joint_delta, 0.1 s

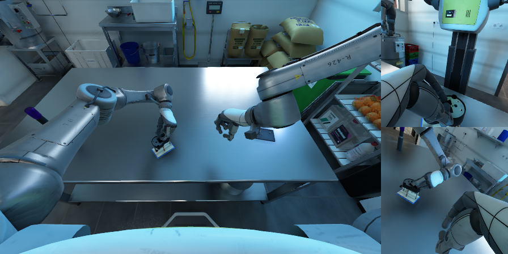R joints 109 66 -119 135 -137 31 -95, 450 -128 202, -4 10 -99, 80 61 3, 0, tips 18 39 122, 19 62 124, 6 47 80, -11 43 72. L joints 72 25 -105 43 -39 109 81, 503 145 89, -59 39 -71, 68 71 -19, 0, tips 18 -41 122, 19 -60 123, 7 -48 68, -11 -47 60. Torso joints 729. Base. Head 0 52. Camera 131 -1 660, 61 0 -79, 0 -100 0

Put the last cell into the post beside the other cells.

R499500500500499501500500t500501500i500500500m500500500r500500500 L501487491481497513506500t500494498i501506497m500501500r500500500 B500500500
